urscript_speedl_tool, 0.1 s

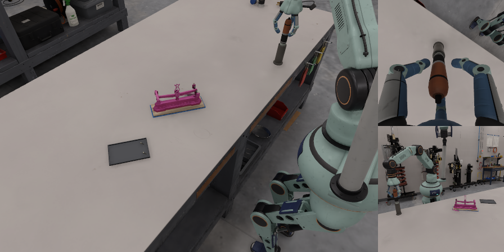R 447 658 1233, 0 100 -4, -61 -3 -79, 50, tips 0 -33 147, 28 16 146, -28 16 147. Base. Camera 836, 0 73 69, 100 1 0

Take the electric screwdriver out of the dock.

speedl(in_tool([0.010, -0.001, 0.058, 0.00, 0.00, 0.00]), a=5)
rq_move(164)
set_thumb([0.000, 0.000, 0.000])
set_index([0.000, 0.000, 0.000])
set_middle([0.000, 0.000, 0.000])
set_base([0.000, 0.000, 0.00])
